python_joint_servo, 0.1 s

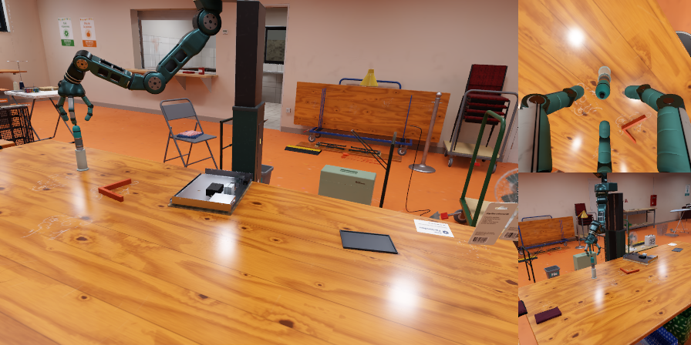R joints -34 37 77 -22 -80 -149, 558 267 221, 1 -1 -100, -100 1 -1, 70, tips 0 -44 151, 37 22 151, -38 22 151. Torso joints 750. Base. Camera -381 1461 494, 13 -93 -34, -99 -15 5
arm.servo_j([-0.587, 0.651, 1.350, -0.386, -1.404, -2.597])
arm.gripper.move(0.070)
arm.move_thumb(0.000, -0.044, 0.151)
arm.move_index(0.037, 0.022, 0.151)
arm.move_middle(-0.038, 0.022, 0.151)
torso.move(0.750)
base.move(0.000, 0.000, 0.000)

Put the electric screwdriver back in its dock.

arm.servo_j([-0.587, 0.676, 1.382, -0.382, -1.463, -2.621])
arm.move_middle(-0.037, 0.022, 0.151)
